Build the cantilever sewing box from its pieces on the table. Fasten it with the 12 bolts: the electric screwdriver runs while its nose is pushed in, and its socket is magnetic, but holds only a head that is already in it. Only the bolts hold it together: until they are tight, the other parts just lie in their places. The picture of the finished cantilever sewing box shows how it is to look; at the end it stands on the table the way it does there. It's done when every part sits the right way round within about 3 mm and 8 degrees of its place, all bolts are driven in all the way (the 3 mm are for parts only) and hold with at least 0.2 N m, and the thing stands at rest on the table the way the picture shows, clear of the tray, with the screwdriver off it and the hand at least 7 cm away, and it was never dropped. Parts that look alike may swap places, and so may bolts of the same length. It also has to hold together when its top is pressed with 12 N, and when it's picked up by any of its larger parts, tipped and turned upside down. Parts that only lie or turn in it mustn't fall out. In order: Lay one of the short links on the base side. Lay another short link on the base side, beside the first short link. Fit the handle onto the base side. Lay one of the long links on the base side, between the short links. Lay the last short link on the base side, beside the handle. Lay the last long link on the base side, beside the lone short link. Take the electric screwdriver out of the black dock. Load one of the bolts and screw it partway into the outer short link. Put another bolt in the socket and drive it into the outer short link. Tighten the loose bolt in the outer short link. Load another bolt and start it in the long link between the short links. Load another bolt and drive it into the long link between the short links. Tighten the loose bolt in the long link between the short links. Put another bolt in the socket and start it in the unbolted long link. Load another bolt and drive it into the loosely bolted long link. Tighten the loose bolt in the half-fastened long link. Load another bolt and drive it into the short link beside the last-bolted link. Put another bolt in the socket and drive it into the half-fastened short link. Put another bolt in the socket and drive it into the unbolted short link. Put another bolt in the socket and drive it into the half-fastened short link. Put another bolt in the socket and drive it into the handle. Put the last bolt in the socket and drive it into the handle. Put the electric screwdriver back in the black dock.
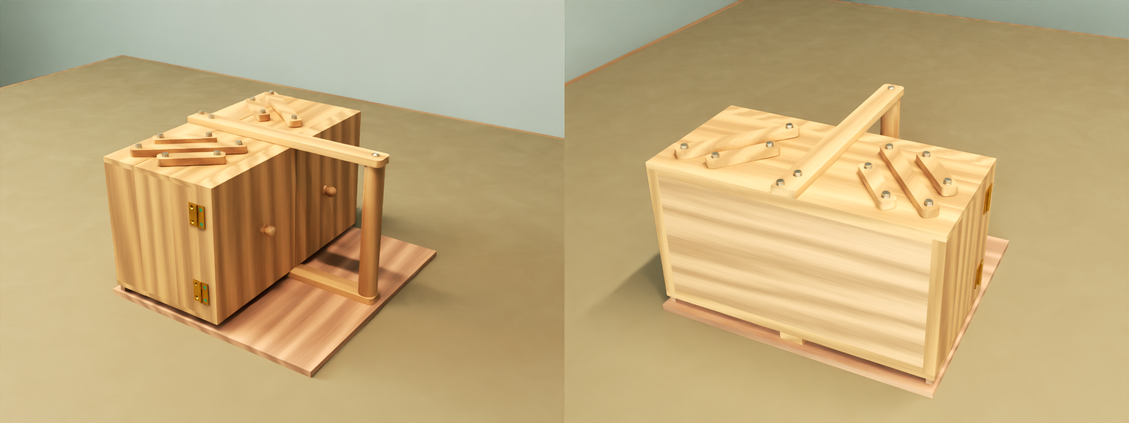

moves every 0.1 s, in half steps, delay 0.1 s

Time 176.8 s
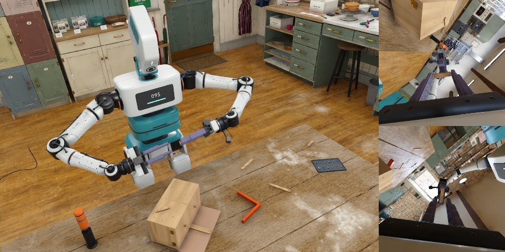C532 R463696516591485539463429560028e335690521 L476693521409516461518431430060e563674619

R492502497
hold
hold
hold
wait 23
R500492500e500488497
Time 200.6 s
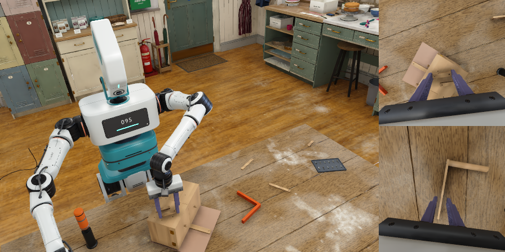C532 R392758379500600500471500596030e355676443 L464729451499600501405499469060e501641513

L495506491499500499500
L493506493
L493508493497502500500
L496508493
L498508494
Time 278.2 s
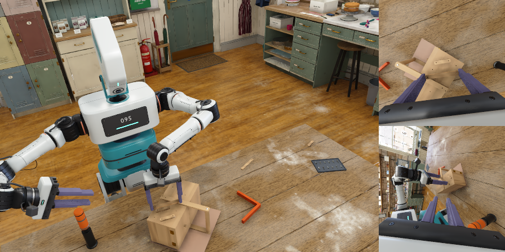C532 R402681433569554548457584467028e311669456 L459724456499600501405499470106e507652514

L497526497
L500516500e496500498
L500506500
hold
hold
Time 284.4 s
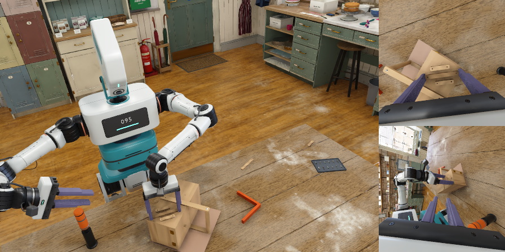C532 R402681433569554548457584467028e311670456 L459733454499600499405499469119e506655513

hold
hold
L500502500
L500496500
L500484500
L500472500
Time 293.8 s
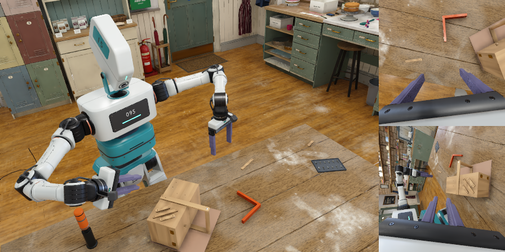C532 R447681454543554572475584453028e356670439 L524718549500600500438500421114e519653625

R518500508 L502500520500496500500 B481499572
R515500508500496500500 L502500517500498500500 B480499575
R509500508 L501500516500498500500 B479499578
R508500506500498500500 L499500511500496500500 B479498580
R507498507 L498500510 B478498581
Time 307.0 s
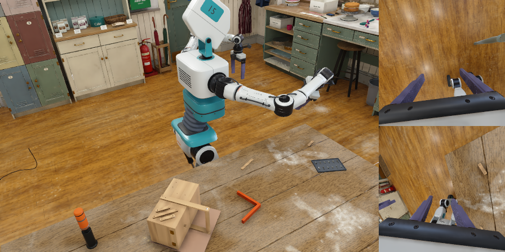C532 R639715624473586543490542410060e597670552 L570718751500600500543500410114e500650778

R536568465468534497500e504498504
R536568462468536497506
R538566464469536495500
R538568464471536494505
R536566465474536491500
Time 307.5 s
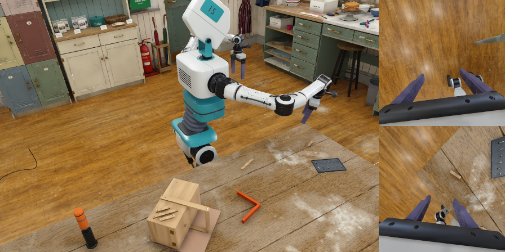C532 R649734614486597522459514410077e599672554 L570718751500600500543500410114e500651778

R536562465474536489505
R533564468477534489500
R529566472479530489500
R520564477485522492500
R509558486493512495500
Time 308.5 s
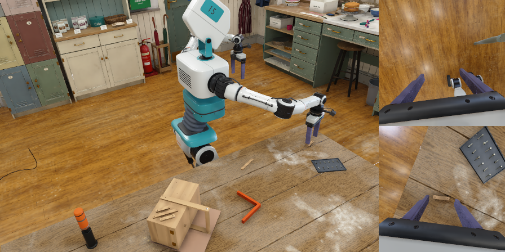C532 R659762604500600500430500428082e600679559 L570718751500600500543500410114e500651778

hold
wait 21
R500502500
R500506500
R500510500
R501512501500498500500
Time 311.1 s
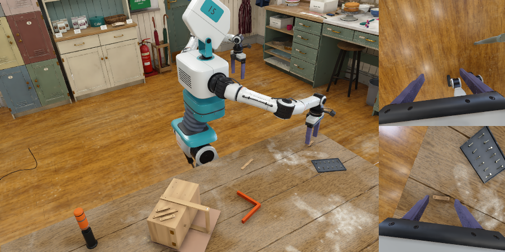C532 R659762604500600500431500428082e600679559 L570718751500600500543500410114e500651778

R503512500
R501512499
R500512500
R500512500
R500510500
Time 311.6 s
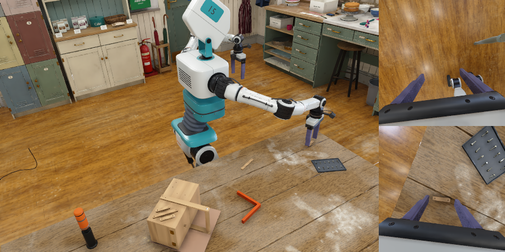C532 R659766604500600500431500427082e600681560 L570718751500600500543500410114e500651778

R501510501
R501512501500498500500
R500512500
R500510500
R500508500
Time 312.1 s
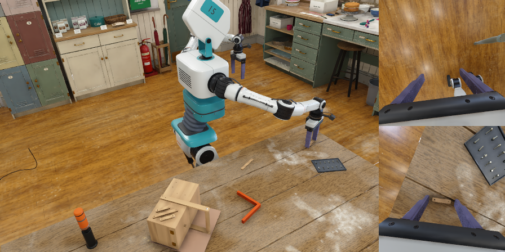C532 R659769604500600500432500427082e600682561 L570718751500600500543500410114e500651778

R499508501
R499508501
hold
R500500500
hold
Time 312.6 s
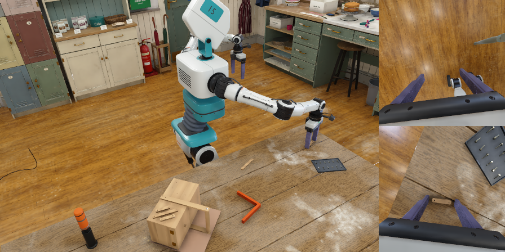C532 R659769605500600500432500427082e601682562 L570718751500600500543500410114e500651778

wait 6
R500502500500500500460
R500502500500500500460
R500502500500500500460
hold
hold
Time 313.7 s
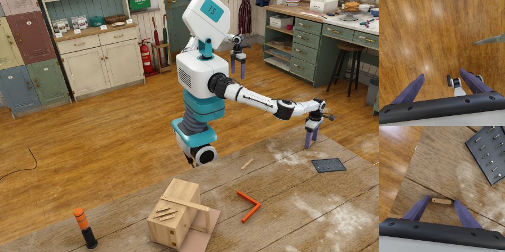C532 R659769605500600500432500427068e601682562 L570718751500600500543500410114e500651778

R500502500501500499460
R499502499501500499490
R499502499500500500490
R499502499500500500490
hold
hold
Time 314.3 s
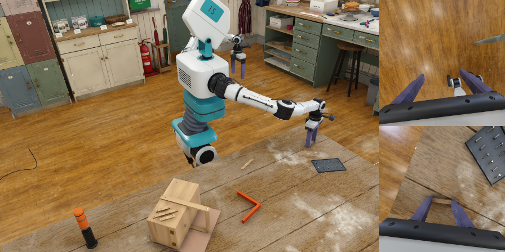C532 R659769605500600500432501427060e600682561 L570718751500600500543500410114e500651778

R500502500
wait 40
R500494500 L502500493499502499500
R500476500 L507498478493504495500
R500454506503500500500 L511498458485506492500
R493438519507502505500 L515498439478510487500
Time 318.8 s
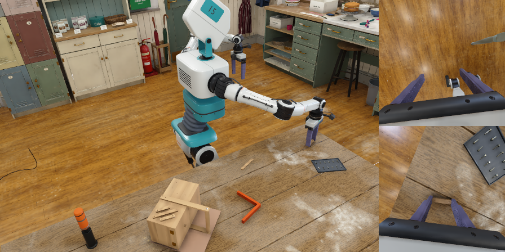C532 R659764605500600501432501427060e600680560 L572718746503600494541493409114e499651778

R484434536514502509500 L520500423474514486500
R476440554522502513500 L522500416471514483500
R469446568529502517500 L523500415471514480500
R466446573530504519500 L522498413471514480500
R465446574530504519500 L521496412471514480500e499516501
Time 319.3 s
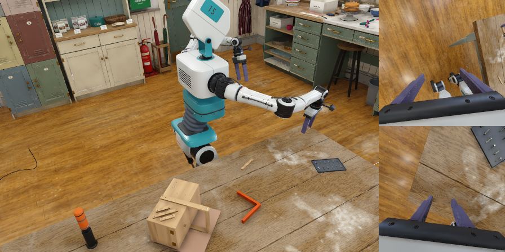C532 R652748620488597522429507430060e600677559 L578718724517593468525464410114e499657779

R466446576530504519500 L521494412473514479500
R466444576531504520500 L521492412473512476500
R467444575531504520500 L522494413473512476500
R468446572531504520500e502500509 L523498415473512476500
R466446570530502519500 L523496415473512476500
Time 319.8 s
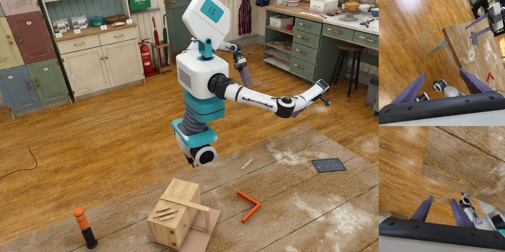C532 R643732640472583549425513435060e601678561 L584716699530577443504440420114e501663779

R466444573530502519500 L520496418476510476500
R465444574531502520500 L516498422477508477500
R468446572529504520500 L515494430480508478500
R469450565527504519500 L513494446483506481500
R471456555525502516500 L509496459487504485500
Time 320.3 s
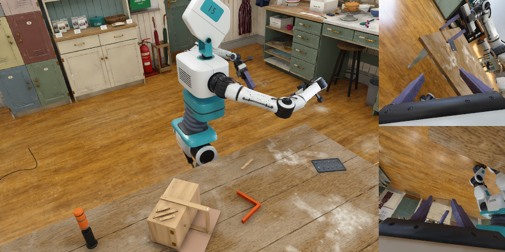C532 R633717660461561569420516441060e602681564 L589715680539557427484427434114e505672777

R479462546520502514500 L506498473492502491500
R484470536515500511500 L504498483495502494500
R489478523511500506500
R494486514507500505500
R497494505
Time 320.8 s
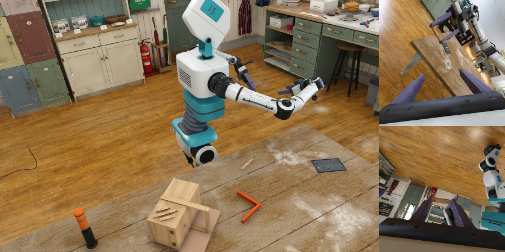C532 R629710668457547577419516444060e602684567 L590714675540551424479425438114e506675777

hold
R500500500
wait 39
B500500499
R500500494500502500500 L502500496 B499500494
R504500486500504500500 L503500489500502500500 B499500486
R504500475500506500500 L505498482500506500500 B498500477
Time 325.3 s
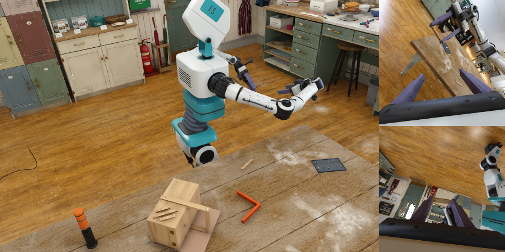C532 R629710666458547577418516446060e600684563 L590714674539551424478425438114e510675776

R505500469500506500500 L505500479500506500500 B498500469
R503500468503506500500 L504500478500506500500 B497500463
R502500469500506500500 L504500478500506500500 B496500456
R500500470500506500500 L504500478500506500500 B495500449
R499498472500506500500 L503500479500506500500 B495500443
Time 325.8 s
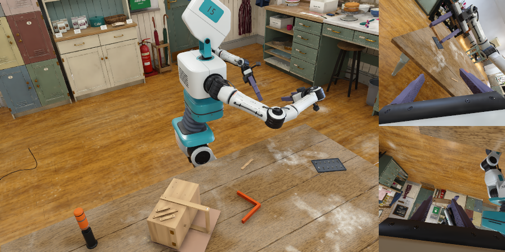C532 R629710638474547584408516463060e579683540 L593714653523551417466425444114e534676768

R496498474500504500500 L500500482500506500500 B495501438
R496500477500504500500 L499500484500504500500 B495501433
R495500480500504500500 L499500484500504500500 B494500429
R495500480500504500500 L499500484500504500500 B494500426
R494500481501504501500 L497500487500504500500 B493500423
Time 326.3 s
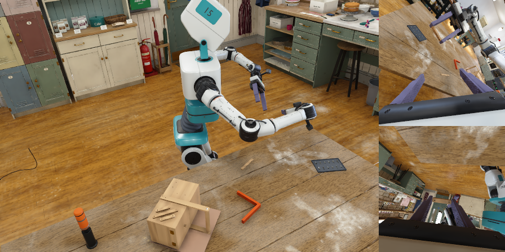C532 R619710598501547588402516492060e541682517 L588714623497551414451425457114e565677748

R494500487 L498500491 B493501420
R494500490500502500500 L496500493500502500500 B493501419
R496500493e491490492 L498500494 B493501419
Le504494496 B493500419
B494500420
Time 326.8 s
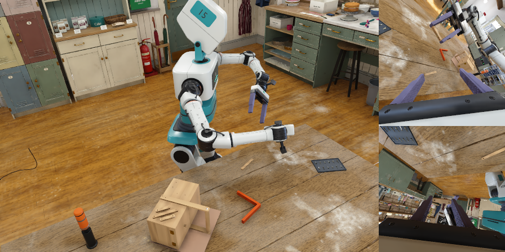C532 R593710558530547583405516525060e493681507 L572714593469551420440424475114e591677719

B494501422
R504500504 L501500504 B494501425
R507500507500498500500 L504500507500498500500 B494500428
R509500508 L505500506 B494500432
R512500508500496500500 L508500506500496500500 B494500436
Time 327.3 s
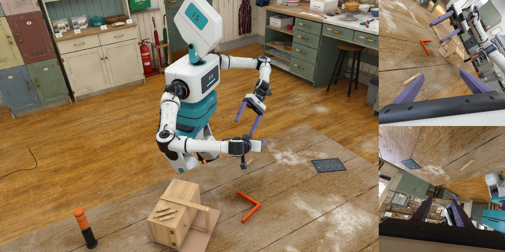C532 R562710534552547572415516551060e452681513 L552714572448551432435424493114e605677689

R515500511 L511500509 B495500442
R519500512500496500500 L513500512500496500500 B496500448
R522500513500494500500 L515500511500494500500 B496501454
R523500514500494500500 L515500511500494500500 B497500461
R525500513499494501500 L516500512500494500500 B497500468
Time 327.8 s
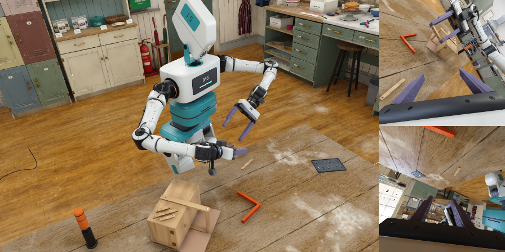C532 R540710524563547562425516564060e432683521 L537714564437551442435424504114e610676671

R526502511499494501500 L518500511500494500500 B498500476
R528500513500494500500 L521500511500494500500 B499500484
R530500513500494500500 L522500513500494500500 B499500492
R528500513500494500500 L519500512500494500500 B501500494
B505500485
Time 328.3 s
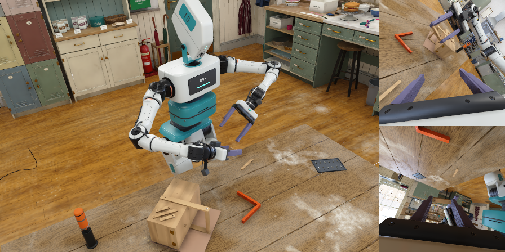C532 R539710525563547562425516565060e433684523 L536714564437551442435424504114e612675671

R490500495500502500500 L493500495500502500500 B511500471
R466502482500508500500 L477502483500508500500 B516499456
R452502479501512499500 L469502480500510500500 B520499444
R451500484501510499500 L467500484501510499500 B523499436
R462500491500508500500 L472500490500508500500 B524499431
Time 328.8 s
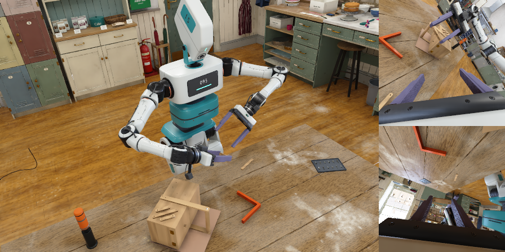C532 R518710509575547547441516579060e408683530 L523714549426551456437424518114e617676634

R473500494500506500500 L481500493500506500500 B524498430
R484500501 L489500497 B523498433
R499500501500498500500 L500498500 B521499440
R517500501500496500500 L513500502500496500500 B518499450
R533500500500494500500 L522500504499494501500 B514499462
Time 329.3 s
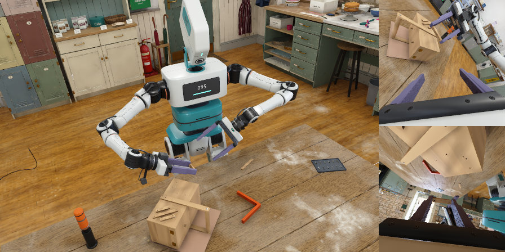C532 R485710494585547525464516592060e388683542 L501714531417552479444425534114e616676590

R541500498501490501500 L530500503499492501500 B508500476
R551498497501488501500 L538500504500488500500
R557498498499490501500 L541498507500488500500
R545500500497492500500 L534498505500490500500
R523500498500496500500 L517502501
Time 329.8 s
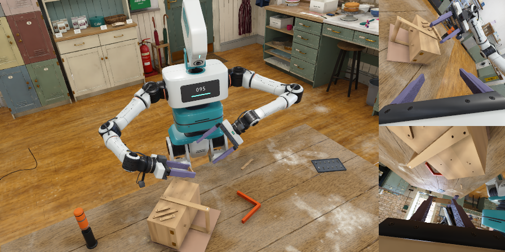C532 R491710491584547528461516591060e396684536 L505714528418551475443425533114e621675592

R507500499500498500500 L506502500
hold
R503500500
L500500500500498500500
hold
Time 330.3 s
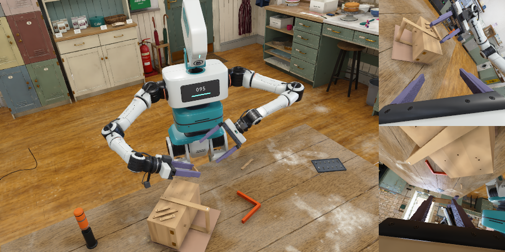C532 R493710491583547529460516590060e397684536 L507714529418551474443424532114e621675592

hold
L500500500
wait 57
R497502500500500503500 L505504503500500497497
R492504500498500510500 L515512511499502490500
R485508498495500518500 L529522520498506483490
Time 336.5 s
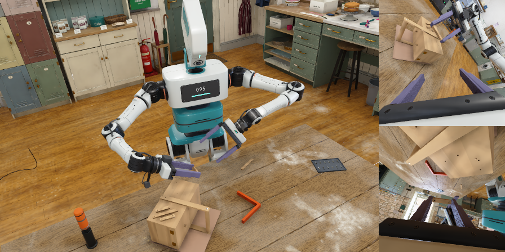C532 R492710491582550529459515590060e397684536 L508715530420554474440426532113e622674593

R476512494490500528500 L541530531496508474500
R471514494488500532500 L549538537496510469494
R468516494488502535500 L554544540499512466500
R468516491488502535500 L557546540501514465493
R467514490487500536500 L559544539499514463500
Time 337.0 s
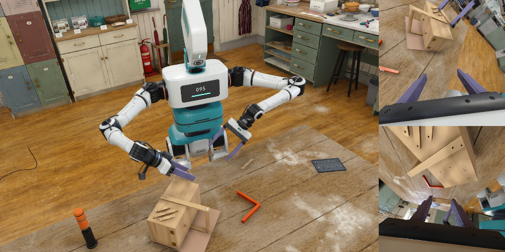C532 R484714489564574521456512589060e396676534 L521726540436574480425447540091e625669598

R466514492487500536500 L559542539498514464494
R465512491488500535500 L560542540501514465500
R465512491488500535500 L560540540502516466493e501482504
R464512492489502536500 L559540539505516466500
R464512492489502536500 L560540540505516466493
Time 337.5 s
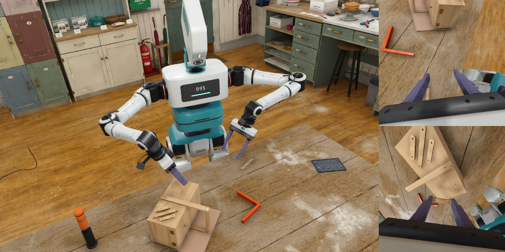C532 R475717487535593511453507588060e399669532 L538738551461591488419473552078e626665601

R464512492488500535500 L561540542505516466500
R465510494487500533500 L561538542505518466494
R466514492488502532500 L557540540507518469500
R472522493491500526500 L553540536509516471495
R482534495493500519500 L548544533506514473500e493502483
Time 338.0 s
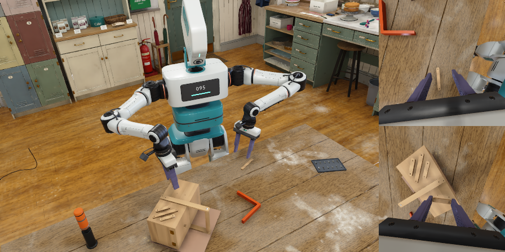C532 R465722485506600500452502588060e402665530 L554749562489599497423493564060e626665600

R487540498495500512500 L537546526505510479500
R494534500 L522546515505506488500
R500520500 L508542506
R501510501 L503532503500500497500
L501520501499500499500
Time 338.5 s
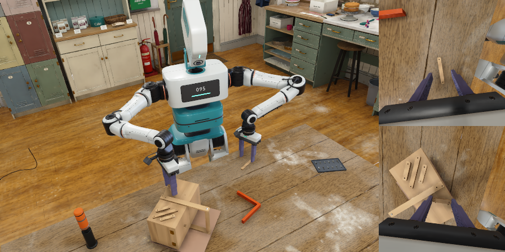C532 R464729485500600498452502588060e403668530 L559760566500600501426499568060e624669597

L500510500
R500500500
hold
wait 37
R504502502
R508504506503500500500
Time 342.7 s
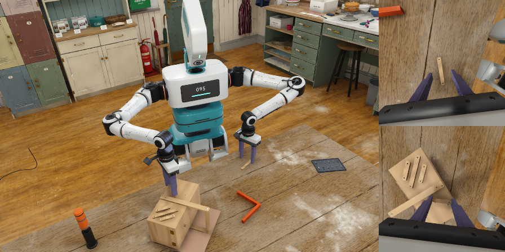C532 R464729485500600498452502588060e403668530 L559762566500600500426500568060e624670597

R509504508
R508504506
R508504506
R507504505
R507506505501502499500
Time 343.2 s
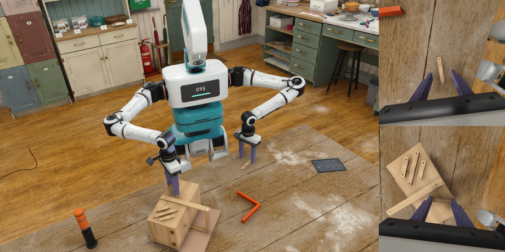C532 R466730486500600499452501588060e404669529 L559762566500600500426500568060e624670597

R505508503
R504508502
R503508500
hold
R500502500
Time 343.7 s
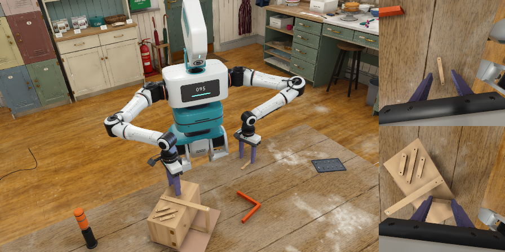C532 R467732487501600500453500588060e405670529 L559762566500600500426500568060e624670597

hold
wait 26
R500502500501500501514
R500502500501500501508
hold
hold
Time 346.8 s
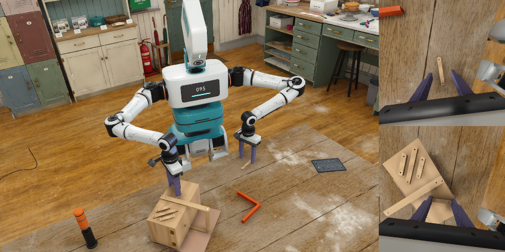C532 R467732487500600501453499588074e405670529 L559762566500600500426500568060e624670597

hold
hold
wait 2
R500492500
R500480500
R500470500
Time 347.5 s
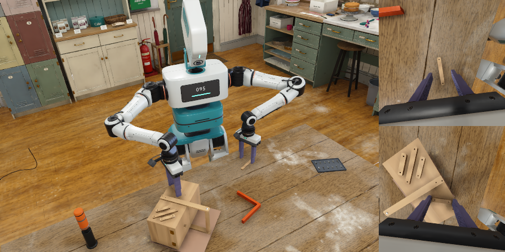C532 R467731487500600501453499588068e405669529 L559762566500600500426500568060e624670597

R500468500
R500470500
R500478500
R500486500
hold
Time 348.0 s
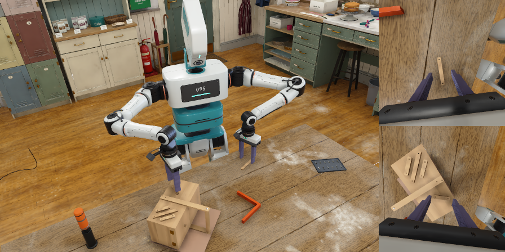C532 R467724487500600501453500588068e405666528 L559762566500600500426500568060e624670597

hold
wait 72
L500500500500500500481
L500504500
L501508499
L501512499
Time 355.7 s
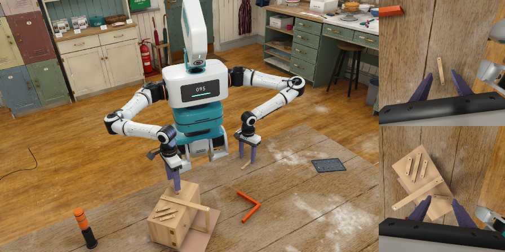C532 R467724487500600501453499588068e405666528 L559763566500600500426500568058e624670597

L499512499
L499512499
L500510500
L500510500500500500491
L501512499
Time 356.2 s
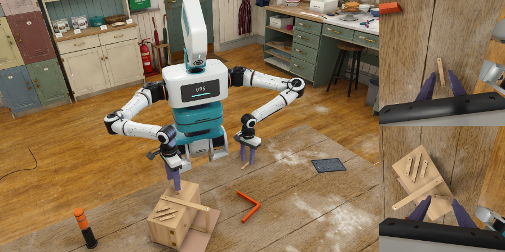C532 R467724487500600501453499588068e405666528 L559766566500600500426500568032e624672596

L501512499
L500512500
L500512500
L501510499
L500508500
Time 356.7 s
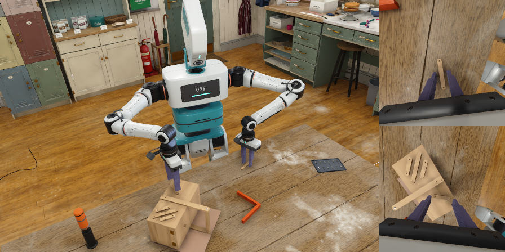C532 R467724487500600501453499588068e405666528 L559769565500600500426500568032e623673595

L500508500
L500508500
L500500500
hold
hold
